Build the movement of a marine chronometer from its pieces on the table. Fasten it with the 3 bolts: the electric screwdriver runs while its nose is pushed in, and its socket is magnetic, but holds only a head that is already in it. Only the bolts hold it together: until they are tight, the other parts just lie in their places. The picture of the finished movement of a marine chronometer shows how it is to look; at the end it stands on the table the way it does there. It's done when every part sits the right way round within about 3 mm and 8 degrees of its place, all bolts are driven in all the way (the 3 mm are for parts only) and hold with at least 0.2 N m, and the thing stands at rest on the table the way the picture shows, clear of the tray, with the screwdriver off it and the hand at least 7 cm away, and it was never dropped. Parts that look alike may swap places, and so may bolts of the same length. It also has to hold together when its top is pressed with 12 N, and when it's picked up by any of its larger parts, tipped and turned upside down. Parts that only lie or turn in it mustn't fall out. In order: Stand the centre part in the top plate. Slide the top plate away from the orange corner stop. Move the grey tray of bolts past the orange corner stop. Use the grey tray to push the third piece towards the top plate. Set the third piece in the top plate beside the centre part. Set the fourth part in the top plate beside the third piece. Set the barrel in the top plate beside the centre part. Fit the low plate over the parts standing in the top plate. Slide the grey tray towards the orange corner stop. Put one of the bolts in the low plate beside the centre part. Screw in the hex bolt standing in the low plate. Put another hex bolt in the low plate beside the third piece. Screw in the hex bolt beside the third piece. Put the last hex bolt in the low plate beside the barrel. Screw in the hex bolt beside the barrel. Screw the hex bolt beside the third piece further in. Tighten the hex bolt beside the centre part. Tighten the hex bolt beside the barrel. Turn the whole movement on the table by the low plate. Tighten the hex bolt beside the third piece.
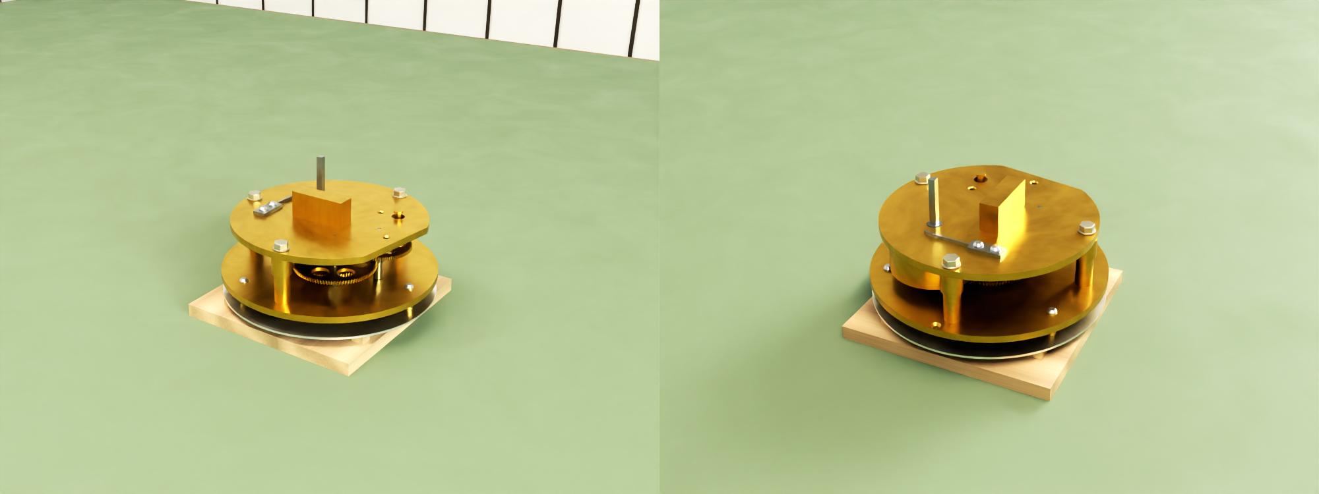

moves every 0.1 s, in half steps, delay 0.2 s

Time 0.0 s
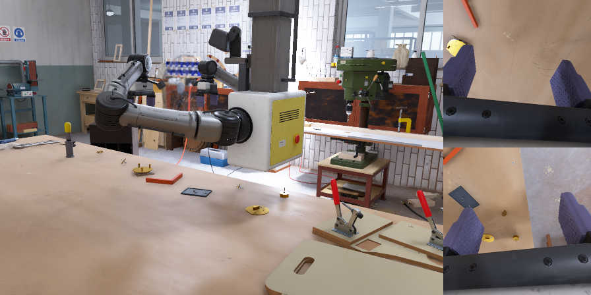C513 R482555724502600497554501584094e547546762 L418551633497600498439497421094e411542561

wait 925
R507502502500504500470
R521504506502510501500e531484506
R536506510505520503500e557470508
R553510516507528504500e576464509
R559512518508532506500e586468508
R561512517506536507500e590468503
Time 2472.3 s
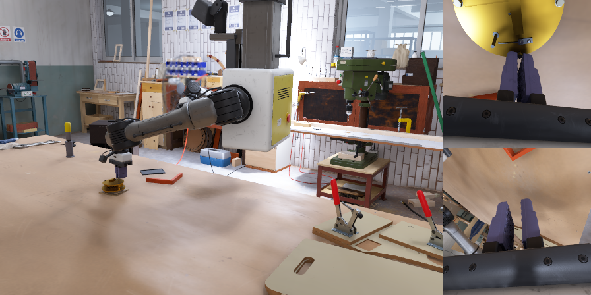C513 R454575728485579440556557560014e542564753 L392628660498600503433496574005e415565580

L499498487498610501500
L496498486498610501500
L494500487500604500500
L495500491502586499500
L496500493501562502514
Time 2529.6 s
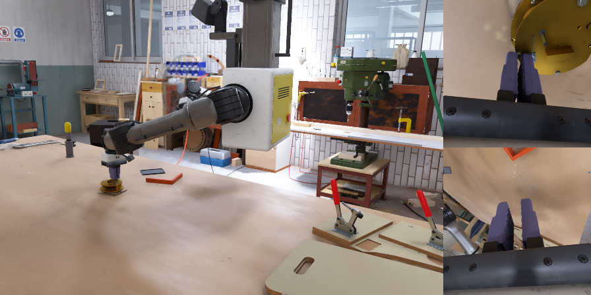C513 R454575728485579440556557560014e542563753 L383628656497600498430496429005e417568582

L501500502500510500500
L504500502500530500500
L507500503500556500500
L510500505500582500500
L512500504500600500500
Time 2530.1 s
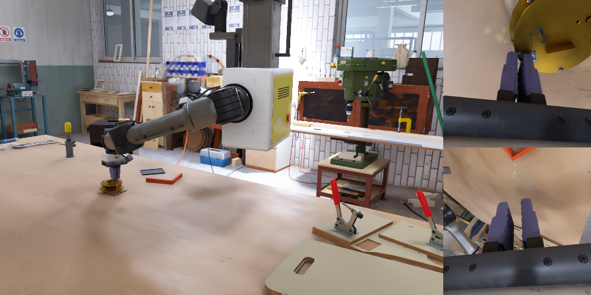C513 R454575728485579440556557560014e542563753 L383628657496600499420496440005e417568582

L513500502500606500500e495488499
L513500499500608500500
L514502496500608500500
L513502494499606498500
L511502491499608498500
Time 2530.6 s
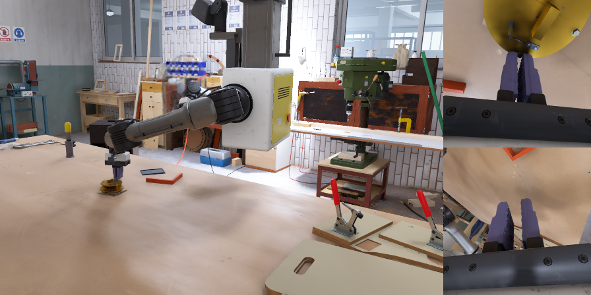C513 R454575728485579440556557560014e542563753 L388628659497600502404496528005e416566581

L507502489500608500500e493488488
L506502487500608500500
L503500486500608500500
L502500487500608500500
L499500487500606500500e493488488
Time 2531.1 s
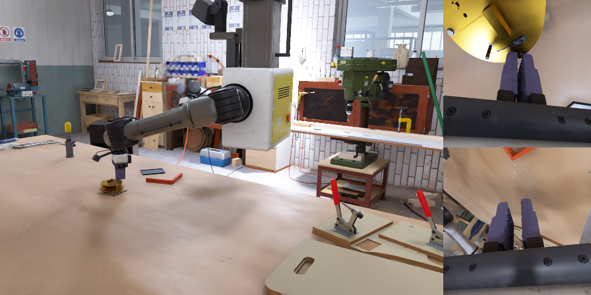C513 R454575728485579440556557560014e542563753 L393628657500600503461497592005e415564578

L494500487500606500500
L494500490500598500500
L493500492501578502500
L495500496501552502514
L496500498500524500505
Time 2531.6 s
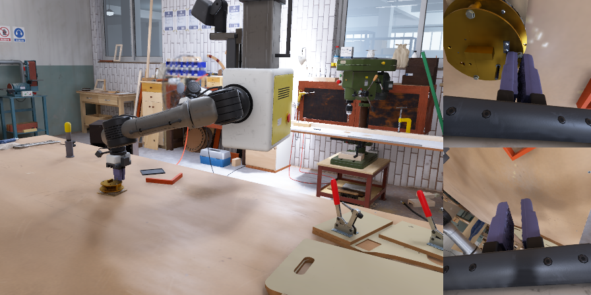C513 R454575728485579440556557560014e542563753 L394628651503600501559497581005e413562575

hold
hold
hold
L496500498500500500497
hold
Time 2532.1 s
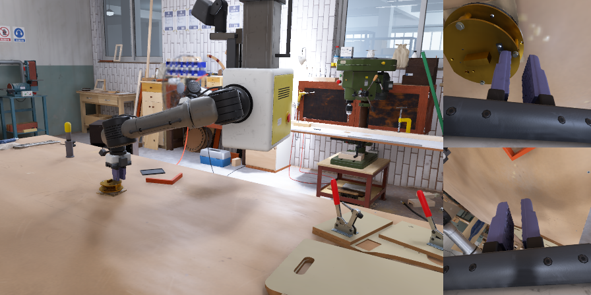C513 R454575728485579440556557560014e542563753 L394628651503600501571497570018e413562575

hold
L499500498500498500497
L498496497
L499494498
hold
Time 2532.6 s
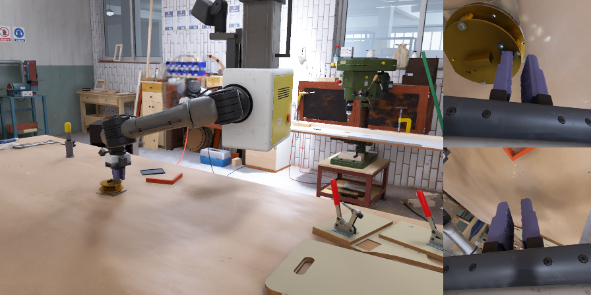C513 R454575728485579440556557560014e542563753 L394628651503600501571497570013e413562575

hold
hold
hold
L500500500500500500503
hold
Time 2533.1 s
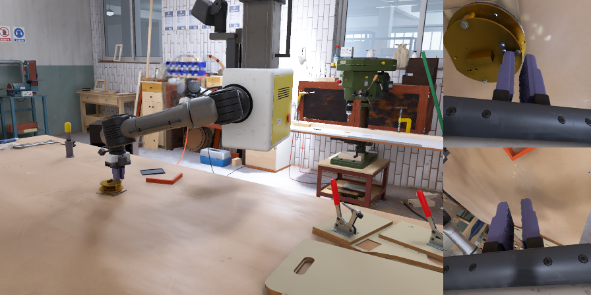C513 R454575728485579440556557560014e542563753 L394628651503600501571497570011e413561574

hold
hold
L500500500500500500497
hold
hold
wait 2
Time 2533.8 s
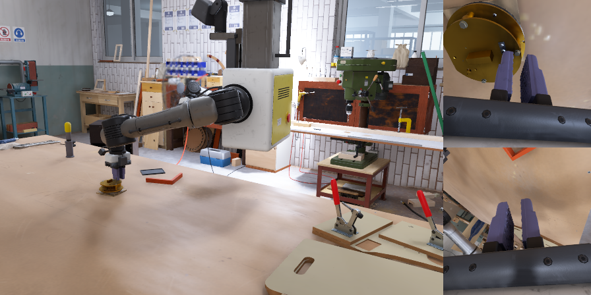C513 R454575728485579440556557560014e542563753 L394628651503600501571497570014e413561574

hold
hold
hold
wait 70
L500500500500488500500
L499500503500466500500e499496503
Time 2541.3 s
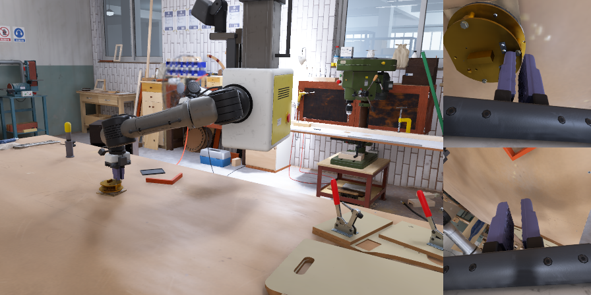C513 R454575728485579440556557560014e542563753 L394628651503600501571497570008e413561574

L501500506500438500500
L503500510500412500500
L504500511500396500500
L504502514500392500500e507506515
L499502514500392500500
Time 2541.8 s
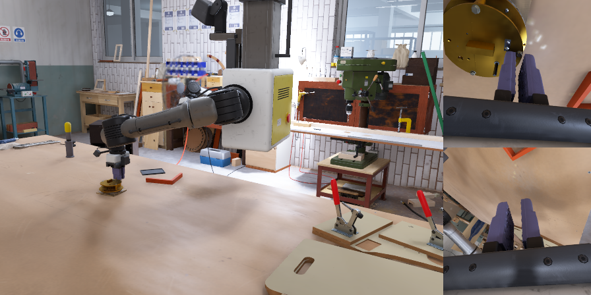C513 R454575728485579440556557560014e542563753 L394627653502600502536497593009e413562575

L497500514500392500500
L493500511500392500500
L492498510500394500500
L491500508500394500500e504504514
L488500507500392500500
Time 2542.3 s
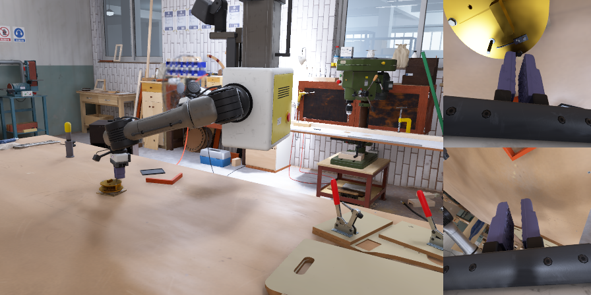C513 R454575728485579440556557560014e542563753 L392628658499600503450497587009e415564579

L486500504500392500500
L487500501500392500500
L487500498500392500500e502504503
L488500496500394500500
L490500495500408500500
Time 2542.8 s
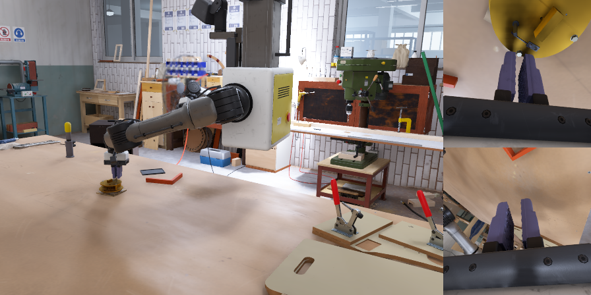C513 R454575728485579440556557560014e542563753 L385627658497600501400497496009e416567581

L491500493500426500500
L495502496500454500500
L496504498
L498504501500496500500
L501504502
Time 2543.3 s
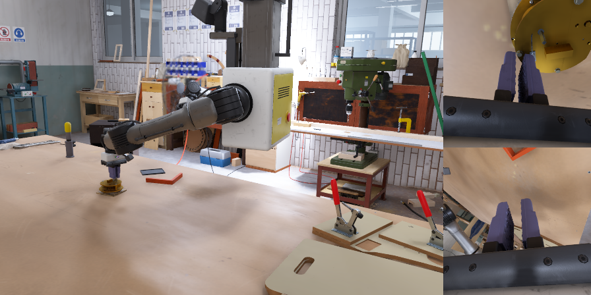C513 R454575728485579440556557560014e542563753 L382628655496600499429497430008e417568581

hold
L500502500500502500497
hold
L500500500
hold
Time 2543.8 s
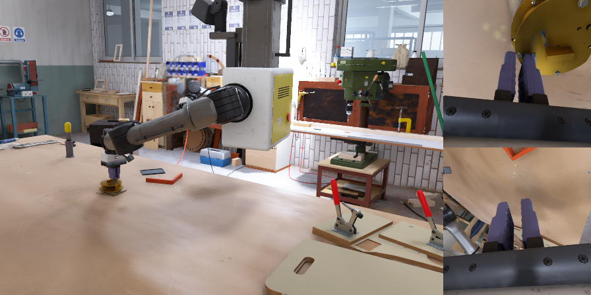C513 R454575728485579440556557560014e542563753 L382628655496600499430497428008e417568581

hold
L503500501500514500500
L504500502500534500500
L507500503500562500507
L510500505500588500500e495488503
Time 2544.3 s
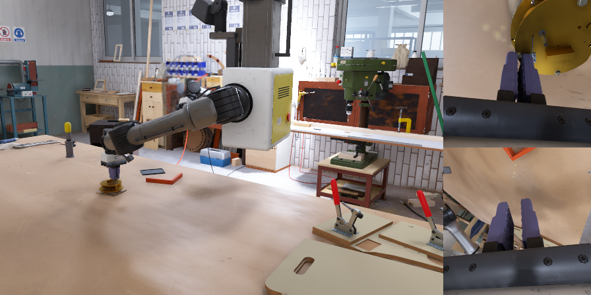C513 R454575728485579440556557560014e542563753 L382628655496600499429497430005e417568581

L514500503500602500500
L514500501500606500500
L514500496500608500500
L513500494497608499500
L512500493497608499500e494486494
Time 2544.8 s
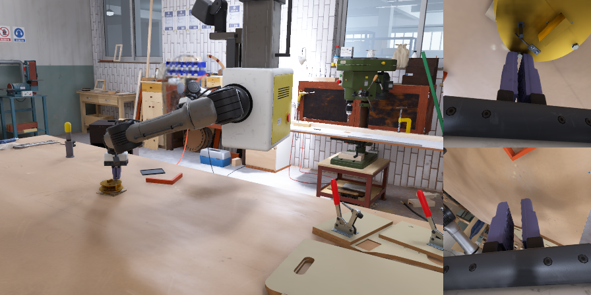C513 R454575728485579440556557560014e542563753 L386628659496600502400496502005e416567581

L511500491500608500500
L507500489500608500500
L504500488500608500500
L502500487500606500500e493488488
L501500486500608500500
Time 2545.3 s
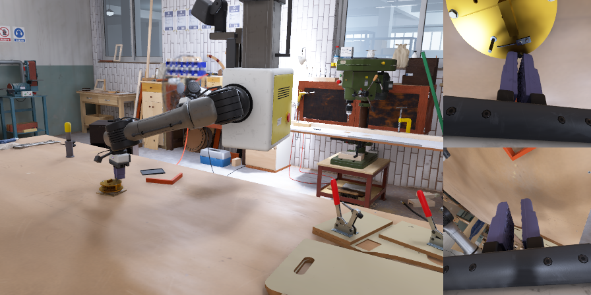C513 R454575728485579440556557560014e542563753 L392628658499600503448497585005e415564579

L498500485501608502500
L494500487501608502500
L494500490500594500500e497488495
L493500492500572500514
L495500496500544500505
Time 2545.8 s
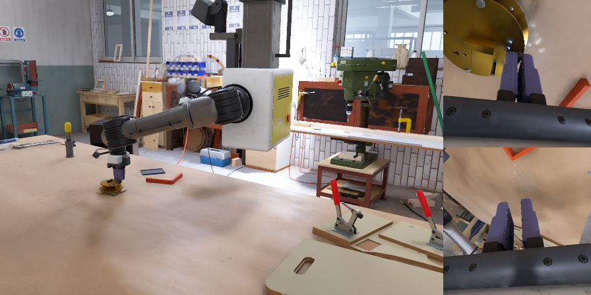C513 R454575728485579440556557560014e542563753 L394628652502600503542497591005e413562575

hold
L498502501500504500500
hold
L496502498
hold
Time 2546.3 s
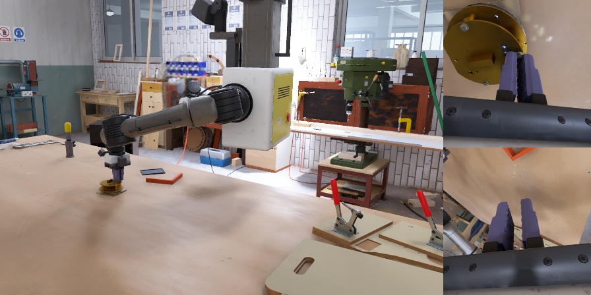C513 R454575728485579440556557560014e542563753 L394628651503600501572497569010e413561575

L498500497
L499496498
L499494498
L499496498
hold
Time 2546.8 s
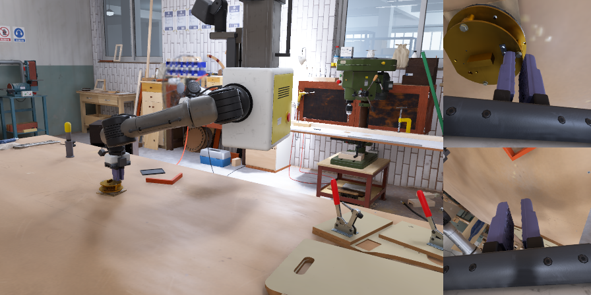C513 R454575728485579440556557560014e542563753 L393628650503600501572497569010e413561574

hold
hold
hold
hold
hold
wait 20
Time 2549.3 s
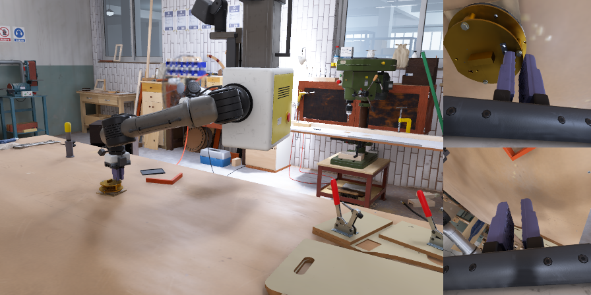C513 R454575728485579440556557560014e542563753 L393628650503600501572497570010e413561574

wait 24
L499498498498496501500
L500498500498480501500
L502498503498458501500
L504500507500430500500
L504500511500408500500e503504510
L504502514500398500500
L500500516500396500500
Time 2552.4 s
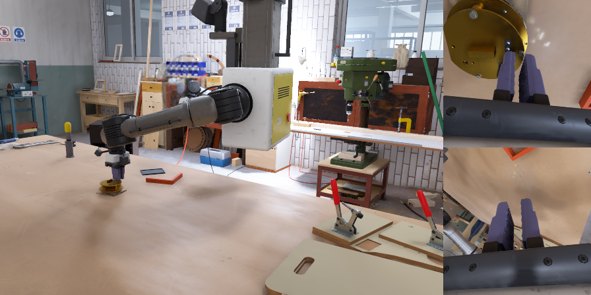C513 R454575728485579440556557560014e542563753 L393627652502600502548497588010e413561575

L499500514500396500500
L498498513500396500500e504504514
L496500512500396500500
L493500511500396500500
L491500508500396500500
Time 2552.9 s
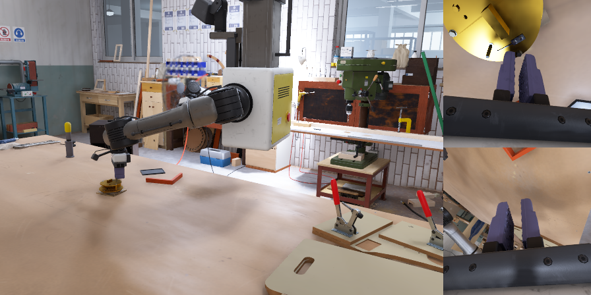C513 R454575728485579440556557560014e542563753 L392627657500600503465497594010e415563578

L489500504500398500500
L488502503500396500500e502504508
L488502503500398500500
L487500498500398500500
L488500496500396500500
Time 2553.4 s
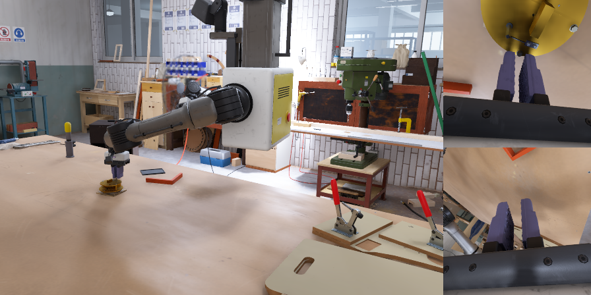C513 R454575728485579440556557560014e542563753 L387628659497600502401497516010e416566581

L489500493500396500500e501506497
L489500493500396500500
L489498490500396500500
L494500490500396500500
L496502489500396500500e500508488
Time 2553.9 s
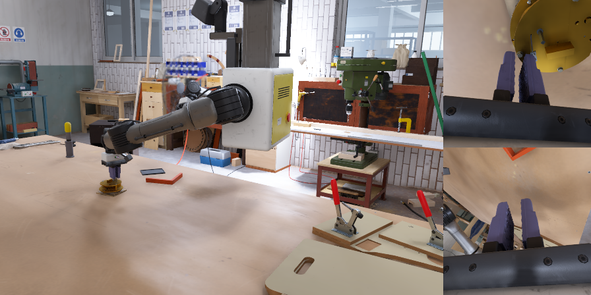C513 R454575728485579440556557560014e542563753 L382628655497600499429497429010e417568581

L497502488500400500500
L498498489500418500500
L500500493500440500500
L500504496500468500500
hold
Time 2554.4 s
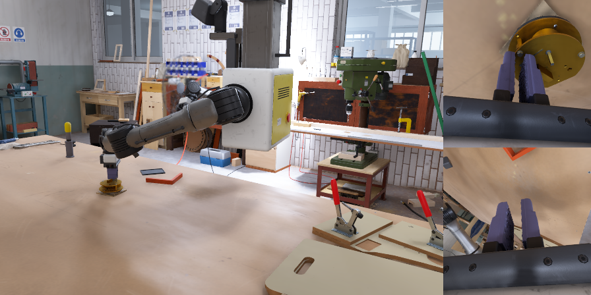C513 R454575728485579440556557560014e542563753 L382628651498600497505497400010e417570578

L500504500
L501504502
hold
L500502500500500500497
hold
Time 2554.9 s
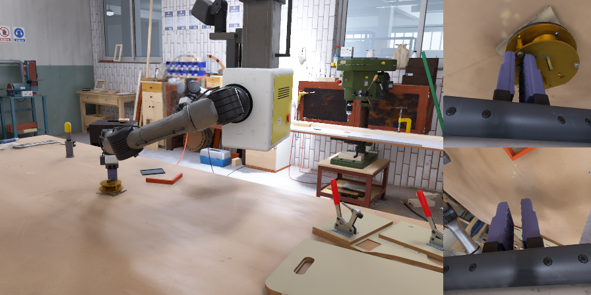C513 R454575728485579440556557560014e542563753 L383628649499600497525497403010e417572578

hold
hold
L501502502500500500497
hold
L501502502500504500500
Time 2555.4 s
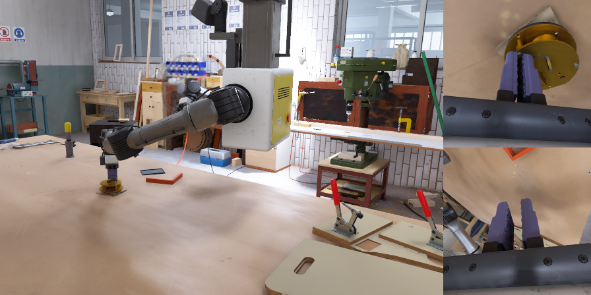C513 R454575728485579440556557560014e542563753 L383628649499600497525497403005e417572578

L499502503500522500507
L499502505500544500500
L499502510500572500500e497486511
L501502513500592500500
L504502514500602500500
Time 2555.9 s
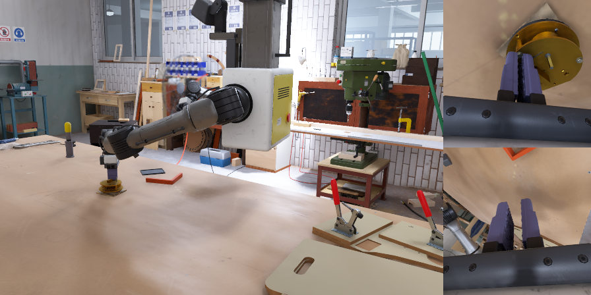C513 R454575728485579440556557560014e542563753 L382628650499600497509497400005e417571578

L506502513502604499500
L507502512502604499500
L510500508500604500500e497488507
L511500507501604502500
L512500504500604500500
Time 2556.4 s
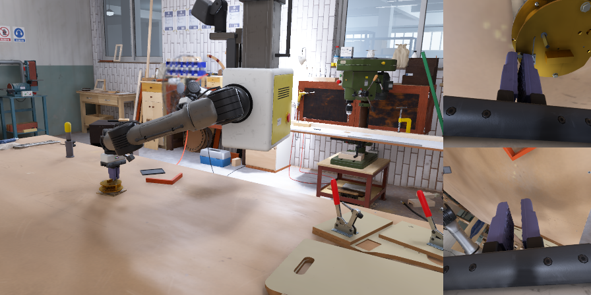C513 R454575728485579440556557560014e542563753 L382628656497600499428497431005e417568582

L514500503500604500500
L513500502500604500500e496488498
L512500497502604499500
L511500496500602500500
L510500494500602500500
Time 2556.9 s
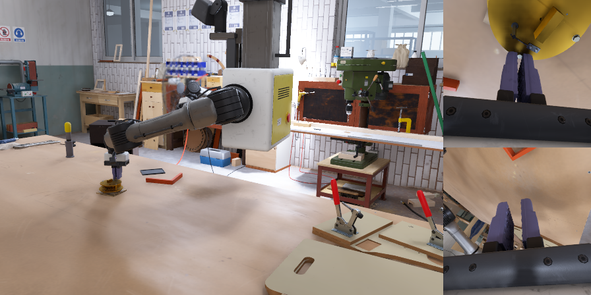C513 R454575728485579440556557560014e542563753 L386629659497600501401497510005e416566581

L509498492500604500500
L505498490500604500500e493486488
L504500488500604500500
L502500487500604500500
L499500487500604500500
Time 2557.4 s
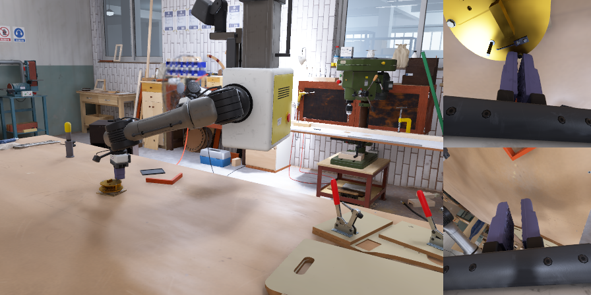C513 R454575728485579440556557560014e542563753 L392629657500600503458497591005e415564579

L497500488500602500500e494488490
L496500489500600500500
L493500492500584500500
L494500494500560500515
L496500498501532502505
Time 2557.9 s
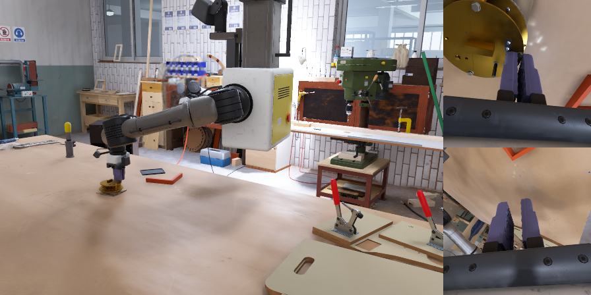C513 R454575728485579440556557560014e542563753 L394628652503600502549497587005e413561575

hold
hold
L496502498498498501497
hold
L499502498500500500500
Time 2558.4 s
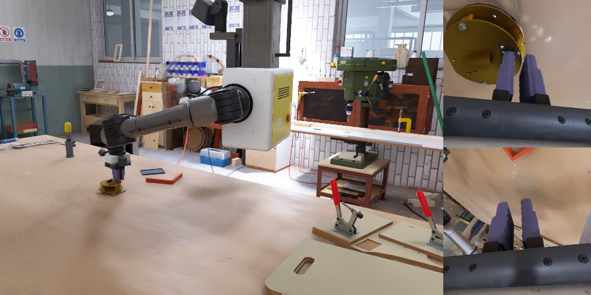C513 R454575728485579440556557560014e542563753 L393628650502600501572497570010e413561575

L499498498
L499496498
L497496499500500500497
L497496499
hold
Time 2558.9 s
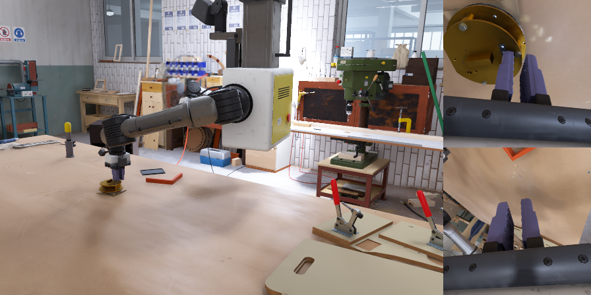C513 R454575728485579440556557560014e542563753 L393628650502600501572498570012e413561575

hold
hold
hold
hold
hold
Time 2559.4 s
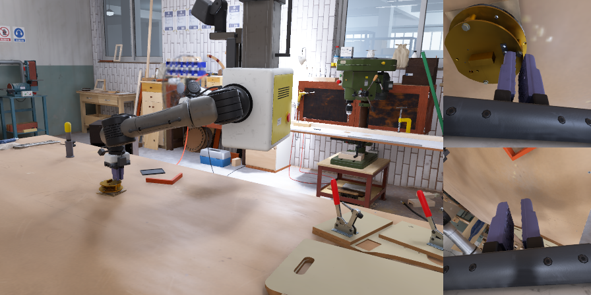C513 R454575728485579440556557560014e542563753 L393628650502600501572498570009e413561574

hold
hold
hold
hold
hold
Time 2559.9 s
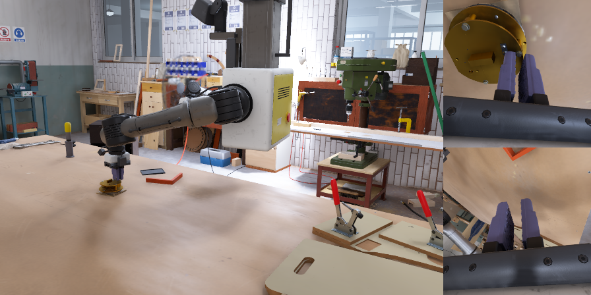C513 R454575728485579440556557560014e542563753 L393628650502600501572498570009e413561575

hold
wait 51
L501500502500484500500
L504500502499462498500
L504500507499434498500e501500506
L504500511500410500500
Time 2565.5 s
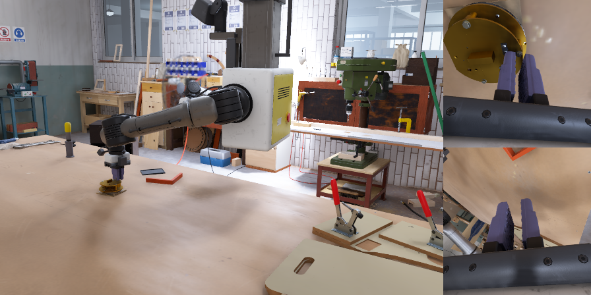C513 R454575728485579440556557560014e542563753 L393628651502600501566498575009e413561575

L504500514500396500500
L503500512500394500500
L500502512500394500500e506506510
L496500512500392500500
L493500511500392500500
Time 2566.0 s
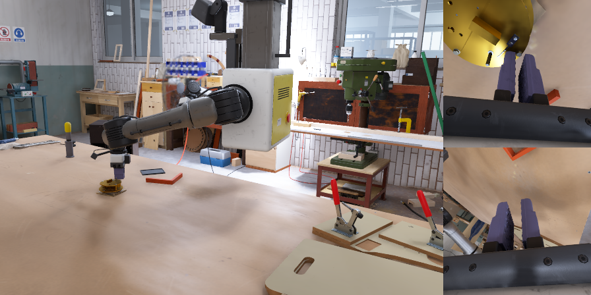C513 R454575728485579440556557560014e542563753 L393628656501600503486497599009e414563577

L493500511500394500500
L489500509500394500500e504506511
L488502507500394500500
L486500504500394500500
L488500503500392500500
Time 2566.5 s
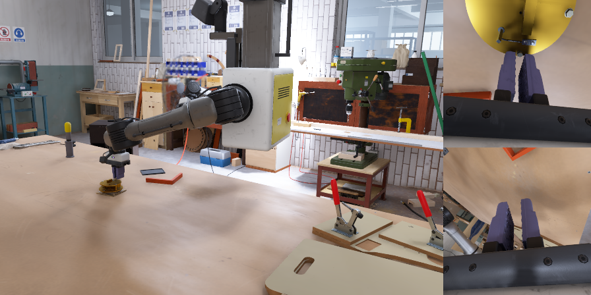C513 R454575728485579440556557560014e542563753 L389628659498600503415497552009e415565580

L486500499500392500500e502502503
L486502497500394500500
L487500494498410501500
L492500495500430500500
L498502497500458500500
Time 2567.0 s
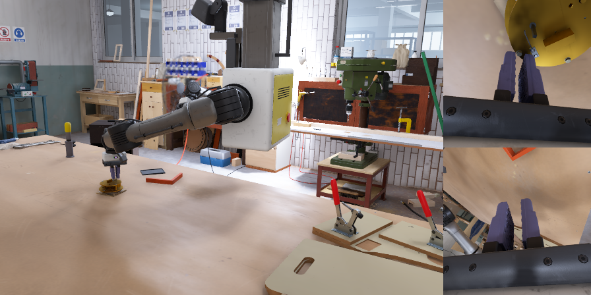C513 R454575728485579440556557560014e542563753 L383628657496600500413497450009e416567582

L501504497500482500500
hold
L500502500
hold
L500502500500502500497
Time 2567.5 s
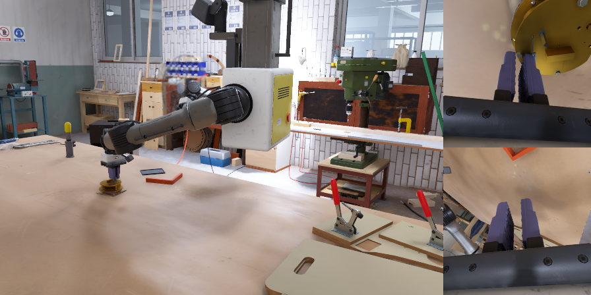C513 R454575728485579440556557560014e542563753 L382628655496600499429497429009e417568581

hold
hold
L500502500500500500507
L500502500500500500497
hold
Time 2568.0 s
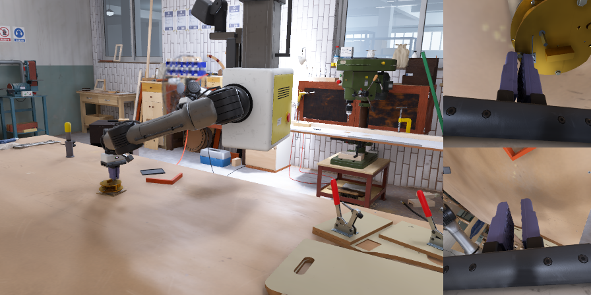C513 R454575728485579440556557560014e542563753 L382628655496600499429497430005e417568581

hold
L501502502500516500507
L504500502500538500500
L507500503501566502507
L510500505501590502500e496490500
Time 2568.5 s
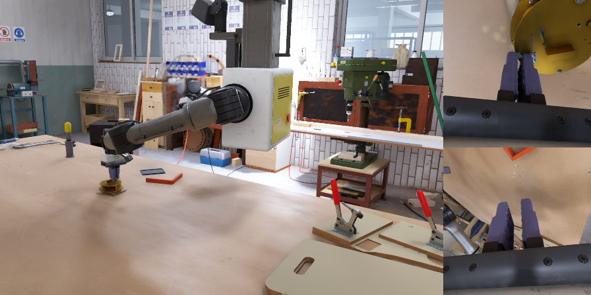C513 R454575728485579440556557560014e542563753 L382628656497600499423497436005e417568581

L512502504500602500500
L513502502499604498500
L513502499500606500500
L514502496500608500500e495490491
L512502493500608500500
